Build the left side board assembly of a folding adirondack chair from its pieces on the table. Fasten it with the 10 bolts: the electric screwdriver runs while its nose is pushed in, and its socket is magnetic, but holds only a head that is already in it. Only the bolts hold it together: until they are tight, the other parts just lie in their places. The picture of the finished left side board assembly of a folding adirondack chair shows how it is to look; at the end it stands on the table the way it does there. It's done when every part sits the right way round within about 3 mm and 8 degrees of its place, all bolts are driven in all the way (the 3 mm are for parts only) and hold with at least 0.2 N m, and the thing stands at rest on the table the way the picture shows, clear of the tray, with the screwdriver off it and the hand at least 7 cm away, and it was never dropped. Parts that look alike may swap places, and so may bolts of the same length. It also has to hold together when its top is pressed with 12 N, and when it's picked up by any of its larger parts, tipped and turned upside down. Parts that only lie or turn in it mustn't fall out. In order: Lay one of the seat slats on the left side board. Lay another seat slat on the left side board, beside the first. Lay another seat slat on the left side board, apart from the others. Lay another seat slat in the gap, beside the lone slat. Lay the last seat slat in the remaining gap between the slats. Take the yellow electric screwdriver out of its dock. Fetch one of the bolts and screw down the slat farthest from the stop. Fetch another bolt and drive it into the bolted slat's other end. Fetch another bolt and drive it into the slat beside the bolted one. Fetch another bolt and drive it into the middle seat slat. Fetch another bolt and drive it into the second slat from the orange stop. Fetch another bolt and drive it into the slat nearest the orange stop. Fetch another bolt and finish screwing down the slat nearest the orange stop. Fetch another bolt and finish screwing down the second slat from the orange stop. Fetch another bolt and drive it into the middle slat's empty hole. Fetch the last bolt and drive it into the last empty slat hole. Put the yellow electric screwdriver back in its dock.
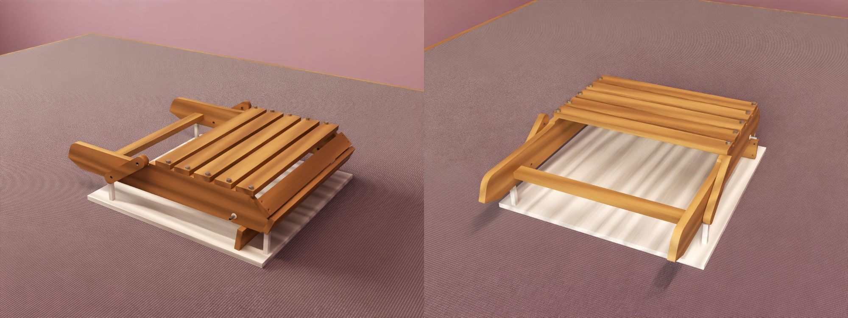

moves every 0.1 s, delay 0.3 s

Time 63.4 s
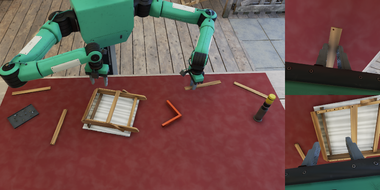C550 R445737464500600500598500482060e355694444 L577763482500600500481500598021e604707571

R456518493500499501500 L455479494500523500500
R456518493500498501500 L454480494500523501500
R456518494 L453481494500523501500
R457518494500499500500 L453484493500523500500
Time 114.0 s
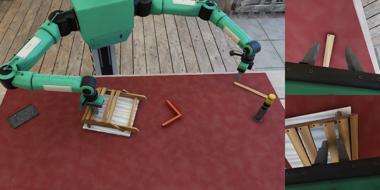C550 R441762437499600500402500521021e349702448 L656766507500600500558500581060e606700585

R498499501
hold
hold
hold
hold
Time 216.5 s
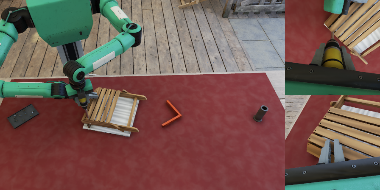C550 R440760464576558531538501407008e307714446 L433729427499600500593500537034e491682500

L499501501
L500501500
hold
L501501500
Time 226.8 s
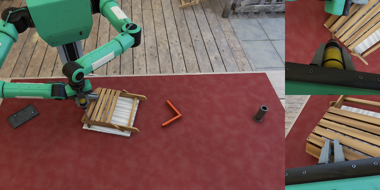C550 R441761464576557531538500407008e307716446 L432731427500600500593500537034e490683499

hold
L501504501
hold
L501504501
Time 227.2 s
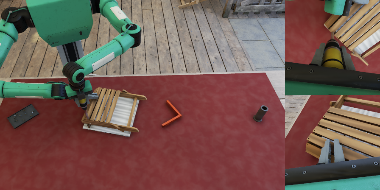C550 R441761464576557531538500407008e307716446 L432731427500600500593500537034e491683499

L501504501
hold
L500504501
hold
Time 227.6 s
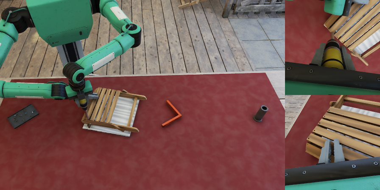C550 R441761464576557531538500407008e307716446 L433731427500600500593500537034e491683499

L500504501
L500504501
hold
L500504500
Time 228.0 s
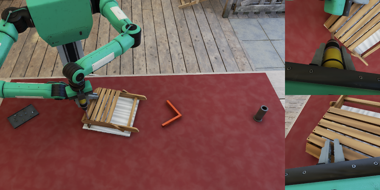C550 R441761464576557531538500407008e307716446 L433732427500600500593500537034e490683499

L500505500
hold
L501504501
hold
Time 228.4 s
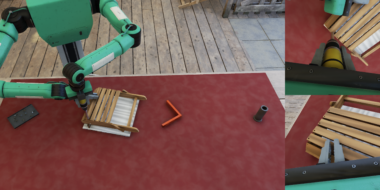C550 R441761464576557531538500407008e307716446 L433732427500600501593499537034e490683499

hold
hold
hold
hold
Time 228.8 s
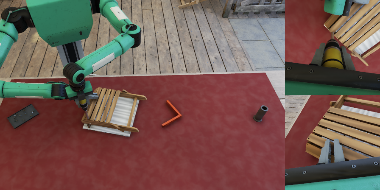C550 R441761464576557531538500407008e307716446 L433732427500600501593500537034e490684499

hold
hold
hold
hold
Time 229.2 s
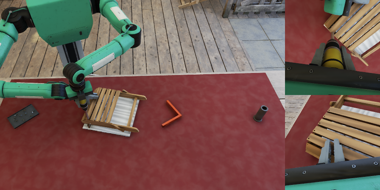C550 R441761464576557531538500407008e307716446 L433732427500600501593500537034e490684499

hold
L500504501
hold
L500504501
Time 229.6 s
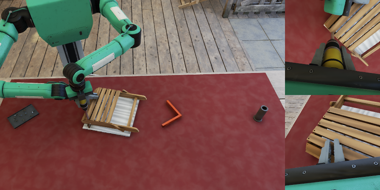C550 R441761464576557531538500407008e307716446 L433732427500600501593500537034e490684499

hold
L500505500
hold
hold
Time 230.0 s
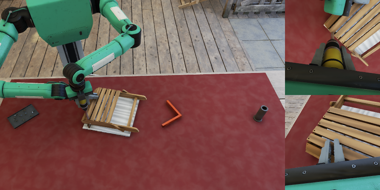C550 R441761464576557531538500407008e307716446 L433732427500600500593500537034e490684499

hold
L501504501
hold
L500505501
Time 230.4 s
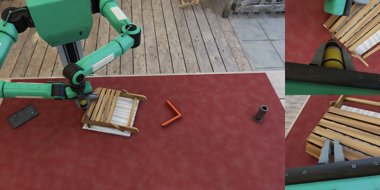C550 R441761464576557531538500407008e307716446 L433733427500600501593499537034e490684499

hold
hold
hold
hold
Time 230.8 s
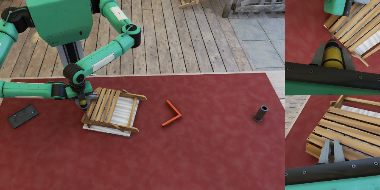C550 R441761464576557531538500407008e307716446 L433733427500600501593500537034e490684499

hold
hold
hold
hold
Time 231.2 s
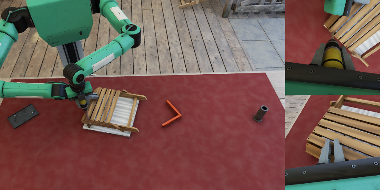C550 R441761464576557531538500407008e307716446 L433733427500600501593500538034e490684499

hold
hold
hold
hold
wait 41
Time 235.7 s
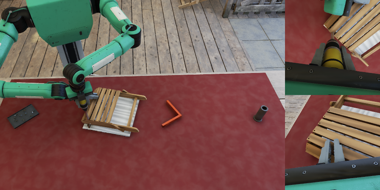C550 R441761464576557531538500407008e307716446 L433733427500600501593500537034e490684499

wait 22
L501502500
L501499500
L500497501
L500496501
L500494501
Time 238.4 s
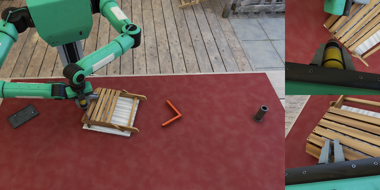C550 R441761464576557531538500407008e307716446 L433732427500600501593500537034e490684499

L500490501
L500486501
R499504502 L500486502
R499501502 L501488501
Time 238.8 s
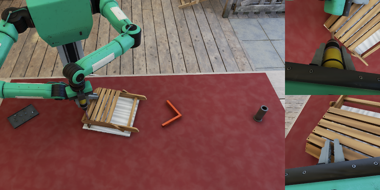C550 R441761464576557531538501407008e307716446 L433731427500600501593500537034e490683499

R498496502500501502500 L501490501
R493489501502503504500 L500493502
R486483500504505506500
R475481499506508510500 L500498502
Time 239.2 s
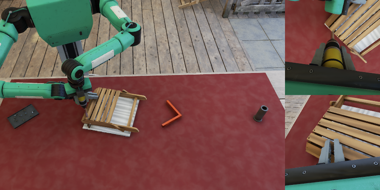C550 R440761464576557531537501407008e307715446 L433726427500600500593500537034e490680499

R465480497509511514505
R457482496511515516500
R452485496512517518503e469470508
R449488496512519520500
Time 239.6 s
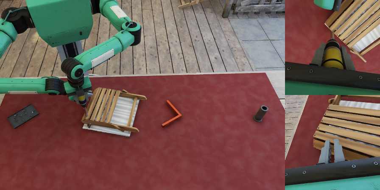C550 R432754463572564528527512404011e302708446 L433725427500600500593500537034e490680500

R449491496511520520500
R449495495510521520500
R448497494509522519500
R448502495508523519500
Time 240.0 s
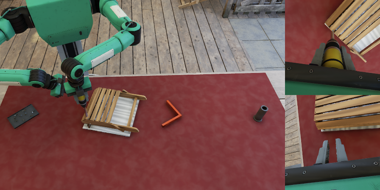C550 R410747461559577523494532406016e287695449 L432725427500600500593500537034e490679500

R448507496507524519500e475490518
R448512495505525518500
R448516495504525517500
R449520496503524516500
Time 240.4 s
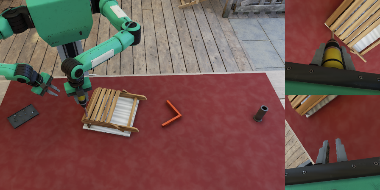C550 R387747458542589517454537420016e274689457 L432725427500600500593500537034e490680500

R450521495502524515500
R452523496501524514500
R454524497499523514500
R457526497498522513500
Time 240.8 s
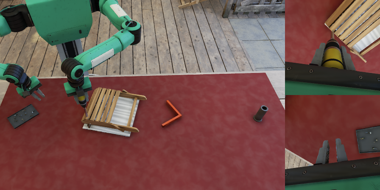C550 R365755455524597509420525446016e262687466 L432725427500600500593500537034e490678500

R462527497498520511500
R470525498498515508500
R479521498499510506500
R488515499499505503500
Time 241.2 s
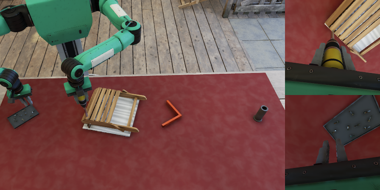C550 R345766453507600503403508477016e254688475 L433725427500600500593500537034e491678500

R496510500499502501500
R499504501
hold
hold
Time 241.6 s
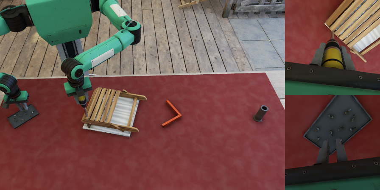C550 R337775452501600501400501490016e252690478 L433725427500600500593500537034e491678500

hold
hold
R501499501
hold
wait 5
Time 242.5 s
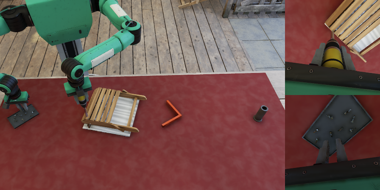C550 R337776452500600501400500490016e252690477 L433725427500600500593500537034e491678500

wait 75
R500499501500500500493
R500501501
R501503500500501501500
R502506499500502501500
R502509499500502500500
R501510499500502500500
R500508500
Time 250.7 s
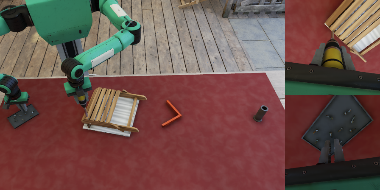C550 R337777452500600501400500491008e253691477 L432725427500600500593500537034e491678500

R500505501
R500503501
R500501500
hold
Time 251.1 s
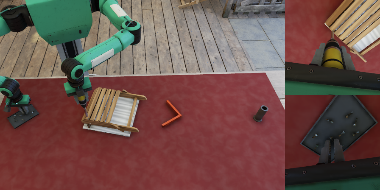C550 R337781451500600501400500494008e254692475 L433725427500600500593500537034e491678500

hold
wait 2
R500500501499501500503
R500500501499501500503
R500500501500500500497
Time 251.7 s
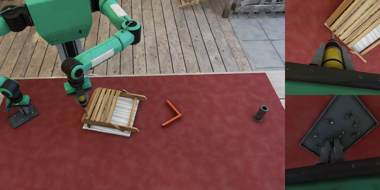C550 R337782451500600501400500494008e254692475 L433725427500600500593500537034e490678500

hold
hold
R501500499
R501500498
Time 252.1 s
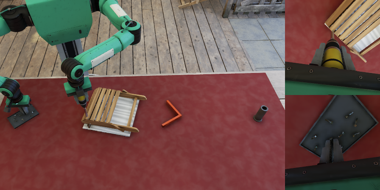C550 R337782451500600501400500494005e254692475 L432725427500600500593500537034e490678500

R500501497
R500501496
hold
hold
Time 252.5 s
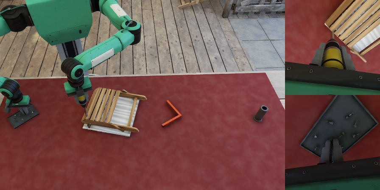C550 R337782451500600501400500494005e254692475 L433725427500600500593500537034e490678500

R500501500500500500495
hold
hold
hold
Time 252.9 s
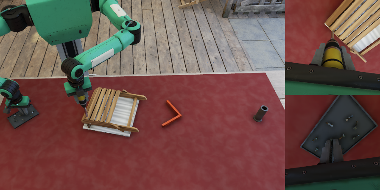C550 R337782450500600501400500494004e255692475 L433725427500600500593500537034e490678500

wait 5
R501499501
R501496502
R502491502500499499500
R506485501500496497500
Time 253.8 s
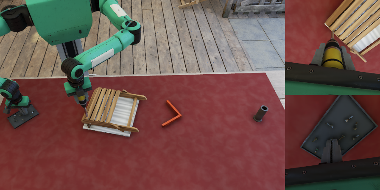C550 R337782449500600501400500494002e254692475 L433725427500600500593500537034e490678500

R512482502501492494500
R519483503502487490500
R527486503502482486500
R533489504503478482500
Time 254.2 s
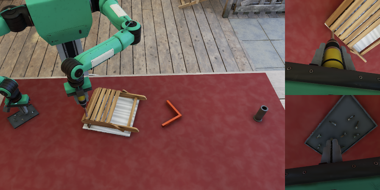C550 R339778450503600502401503490002e254691476 L432725427500600500593500537034e491678500

R536490505502475479500
R537490504499475478500
R537490504498476477500e506502493
R536489504496476476500
